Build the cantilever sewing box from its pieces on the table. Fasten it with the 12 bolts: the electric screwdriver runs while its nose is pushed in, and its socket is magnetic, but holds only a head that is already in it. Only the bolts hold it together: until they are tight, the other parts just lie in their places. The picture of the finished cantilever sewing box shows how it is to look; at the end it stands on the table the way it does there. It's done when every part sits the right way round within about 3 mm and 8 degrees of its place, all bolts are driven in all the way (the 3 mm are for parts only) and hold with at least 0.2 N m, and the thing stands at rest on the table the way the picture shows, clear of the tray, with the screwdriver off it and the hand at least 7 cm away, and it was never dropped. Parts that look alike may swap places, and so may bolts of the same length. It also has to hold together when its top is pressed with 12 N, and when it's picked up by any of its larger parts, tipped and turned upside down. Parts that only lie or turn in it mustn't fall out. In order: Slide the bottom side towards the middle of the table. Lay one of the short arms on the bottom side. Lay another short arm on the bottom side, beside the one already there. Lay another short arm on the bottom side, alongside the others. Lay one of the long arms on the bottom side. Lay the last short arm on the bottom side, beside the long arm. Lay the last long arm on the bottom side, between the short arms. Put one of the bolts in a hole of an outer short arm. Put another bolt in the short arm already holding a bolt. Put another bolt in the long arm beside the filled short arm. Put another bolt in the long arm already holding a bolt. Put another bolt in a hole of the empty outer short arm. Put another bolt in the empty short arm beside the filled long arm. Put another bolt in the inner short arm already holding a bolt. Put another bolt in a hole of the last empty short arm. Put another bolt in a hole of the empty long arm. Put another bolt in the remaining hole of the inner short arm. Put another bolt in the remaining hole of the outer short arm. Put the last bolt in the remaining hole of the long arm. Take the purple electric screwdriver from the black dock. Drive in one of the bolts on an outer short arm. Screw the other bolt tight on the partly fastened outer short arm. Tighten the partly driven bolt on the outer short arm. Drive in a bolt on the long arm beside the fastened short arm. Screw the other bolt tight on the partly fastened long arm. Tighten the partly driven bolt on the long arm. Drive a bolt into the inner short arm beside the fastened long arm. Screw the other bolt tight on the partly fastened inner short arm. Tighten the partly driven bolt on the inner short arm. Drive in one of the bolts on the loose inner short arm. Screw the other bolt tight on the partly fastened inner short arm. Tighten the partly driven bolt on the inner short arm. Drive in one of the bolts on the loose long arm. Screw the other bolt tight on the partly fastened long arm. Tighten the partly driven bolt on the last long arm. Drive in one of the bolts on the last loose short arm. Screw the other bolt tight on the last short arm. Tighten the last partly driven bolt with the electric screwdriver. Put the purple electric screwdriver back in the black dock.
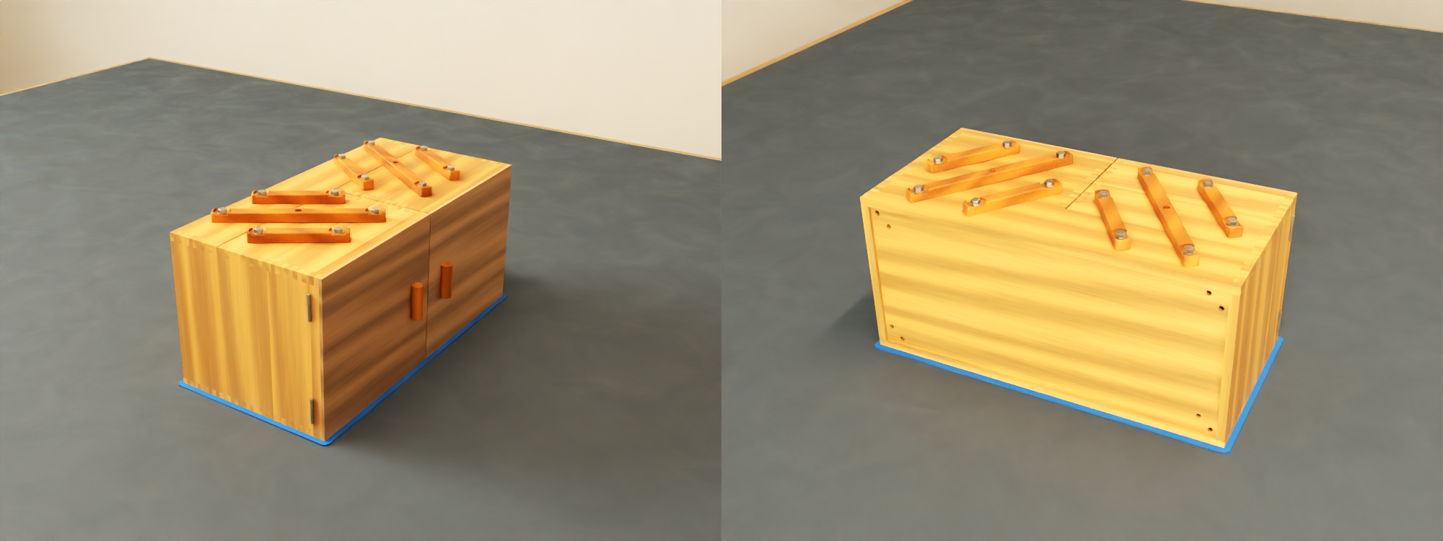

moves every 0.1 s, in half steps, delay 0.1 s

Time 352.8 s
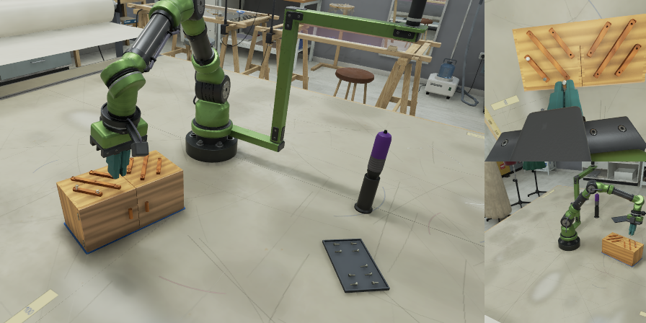C531 R444607416479596518567500575006e473530477

R500500500
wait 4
R502504500
R502508502
R502512502
R502512500
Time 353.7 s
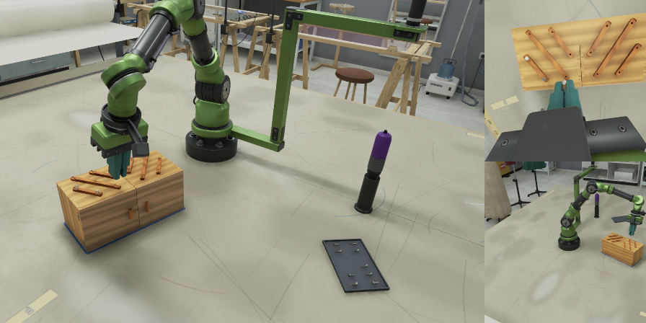C531 R444608416480596518567500575006e473530477

R502512500
R500512500
R500512500
R500512500
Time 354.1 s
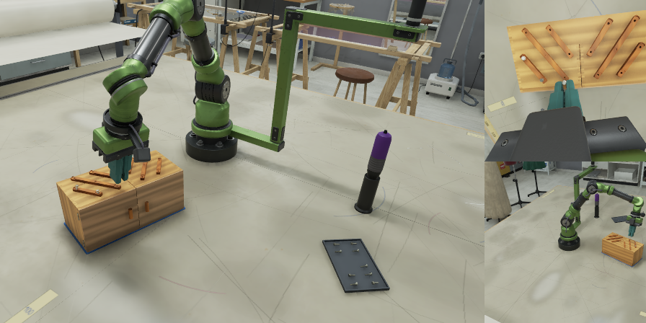C531 R444611416480596518567500575006e472530477

R500512500
R500512502
R500510502
R500508500
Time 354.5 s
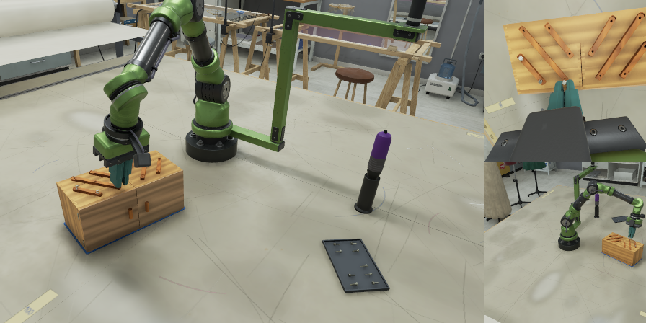C531 R444613416479596518567500575006e472531476

R502506500
R502506500
R500504500
R500504500
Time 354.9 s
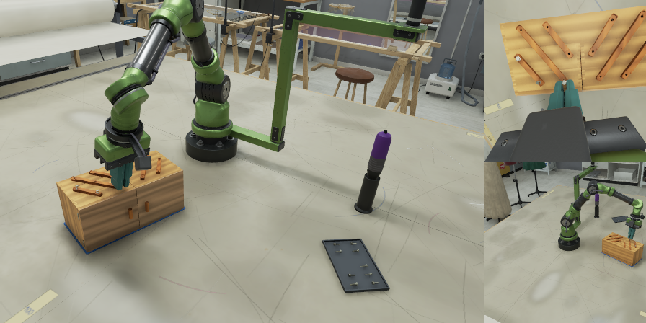C531 R445615416479596518567500575006e472531476

hold
R500502500
R500502500
R500504500
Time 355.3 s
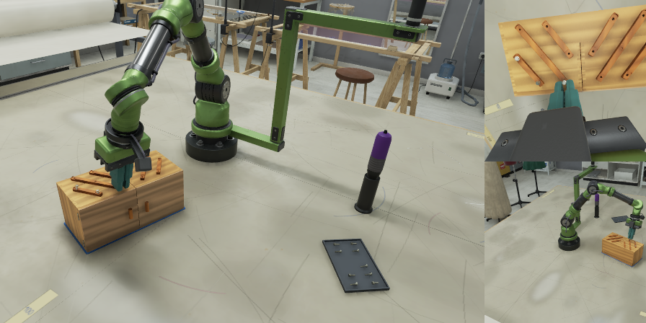C531 R445616416480596518567500575006e472531476

hold
R498504500
R496504500
hold
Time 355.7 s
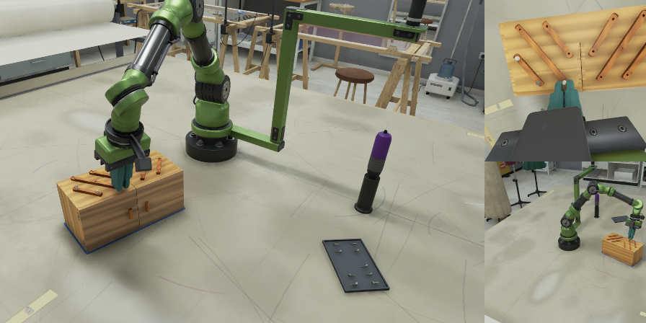C531 R445616416479596519567500575006e472531476

R496504502
R498504504
R500504504
R504500500
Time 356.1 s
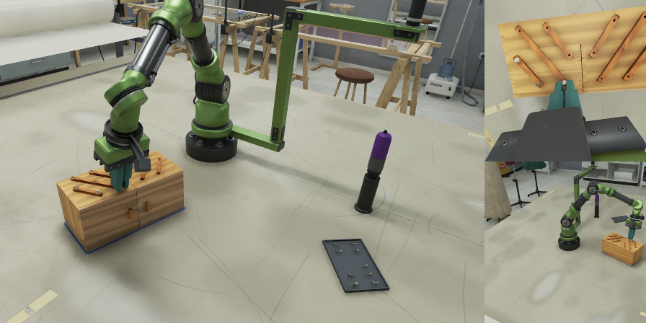C531 R444616417479596518567500575006e472531476

R504498500
R504498498
R502500498
R502502500
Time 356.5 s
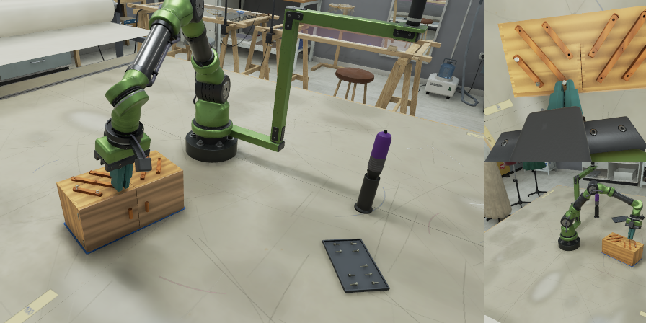C531 R444616416479596518567500575006e472531476

R500502500
R500502500
R500504500
hold
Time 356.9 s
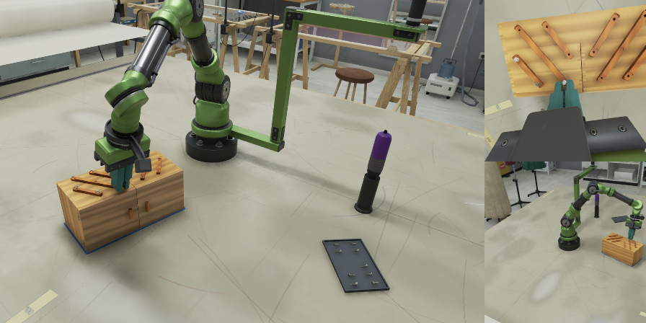C531 R444616416479596518567500575006e472531476

R500504500
hold
R500504500
hold
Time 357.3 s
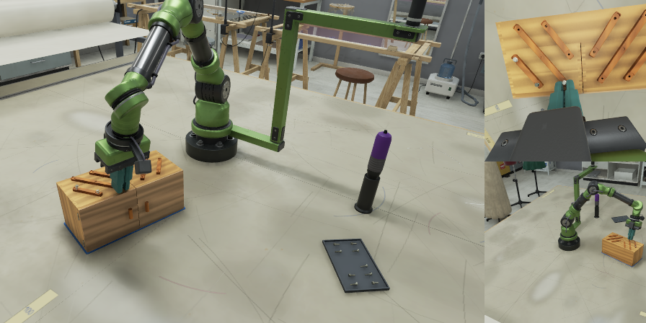C531 R444617416479596518567500575006e472531475

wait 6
R500502500500500500515
R500502500500500500506
hold
hold
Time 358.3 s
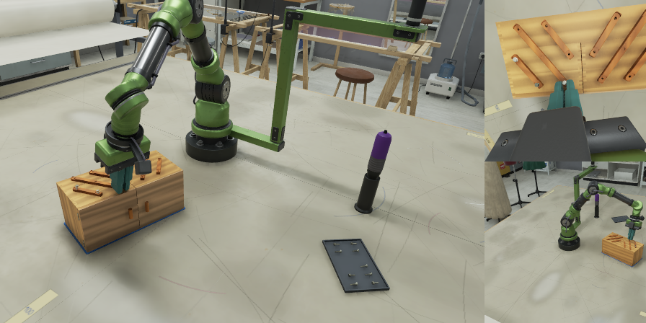C531 R444617416479596519567500575013e472531475

hold
hold
hold
hold
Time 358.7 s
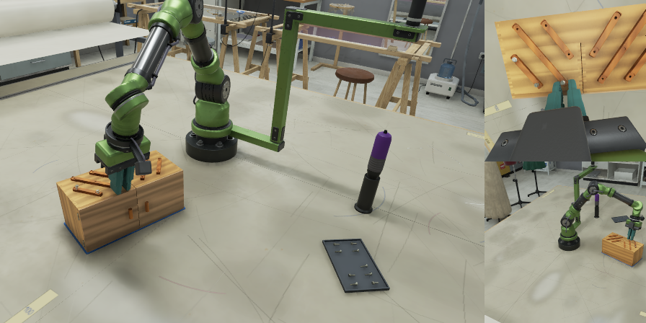C531 R444617416479596519567500575012e472531475

hold
hold
hold
hold
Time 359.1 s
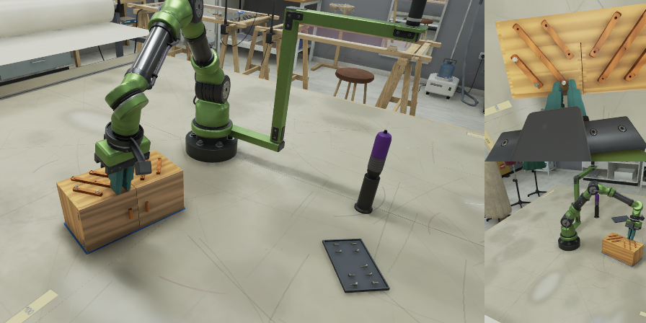C531 R444617416479596518567500575012e472531475

hold
hold
hold
hold
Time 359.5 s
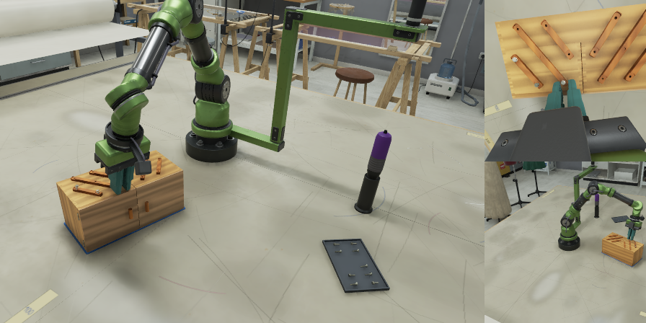C531 R444617416479596518567500575012e472531475

hold
R502494498
R508480494
R519464489498500498500e500494508
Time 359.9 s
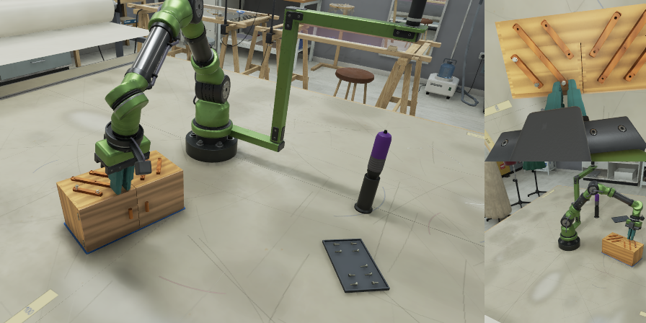C531 R444617416479596518567500575012e472531475

R537450484494496494500
R555450483491490488505
R571470486487486483500
R578496490485482479504
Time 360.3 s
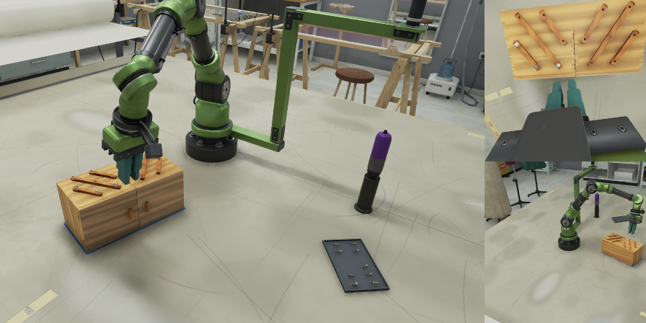C531 R452608413483598514564500577012e473529478

R578516496483480477500
R578522498483480475500
R578522494485480475500
R578520490487480475503
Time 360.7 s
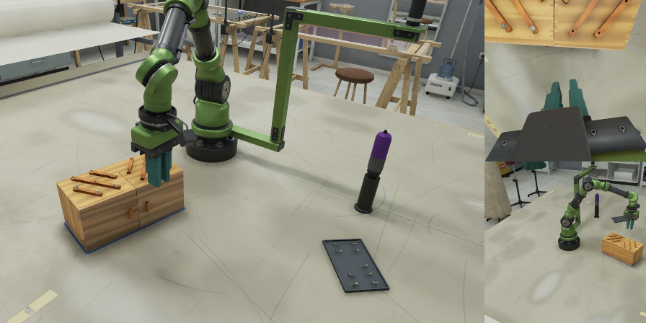C531 R469609412498600501553500585016e475525484

R577520488487480475500
R577520488487482473504
R578518490489482473500
R576516490491480474500
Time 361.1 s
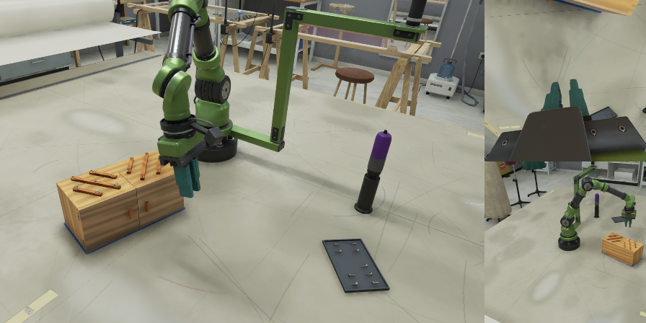C531 R485614410518598492540500592020e474525485

R577518484491480474500
R577520480493482472503
R577518478493482472500e474528463
R577518478493482472500
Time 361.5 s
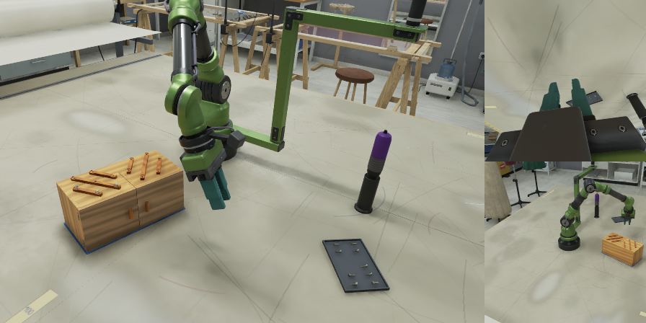C531 R502618406537592490526500596023e472528480

R577520482495482474500
R577522482497482474500
R577520480497482474500
R575518478497484474505
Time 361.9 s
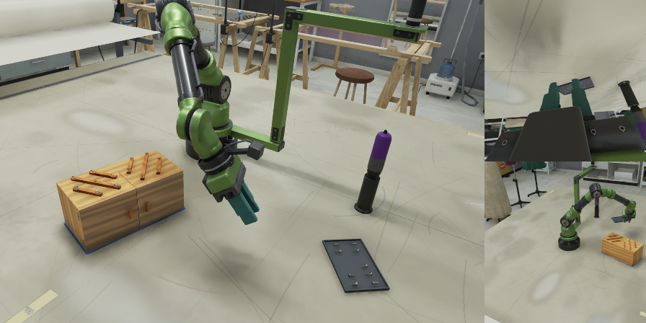C531 R518622402555583493513500599023e467536471

R577516478499484476500
R577516478499484476500
R579516482499484476500
R579514484501486476500
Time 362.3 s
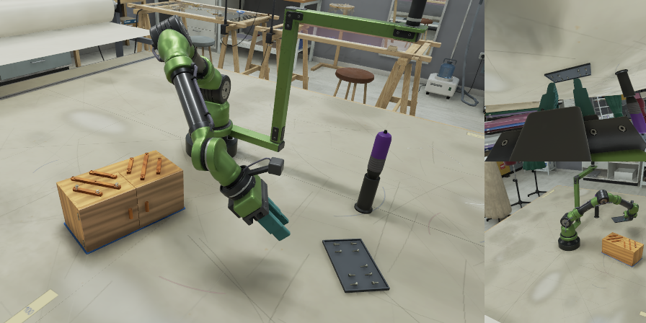C531 R535626397570571500500500600028e467548460

R581514482501486478500
R581514480501486478500e528576455
R581518480501486480503
R581522480503486480500
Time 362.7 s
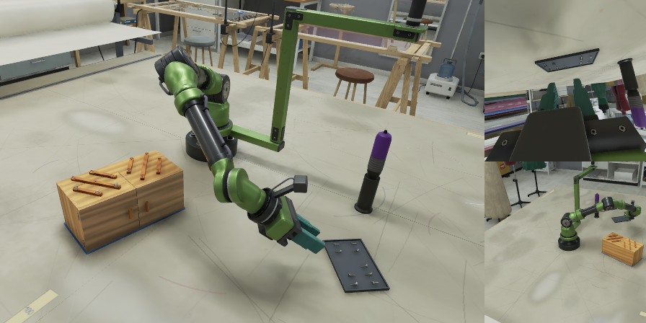C531 R552629394580559509489500599028e472562450

R575532480503488480500
R561542485503490484500
R538542490501494490494
R518534495
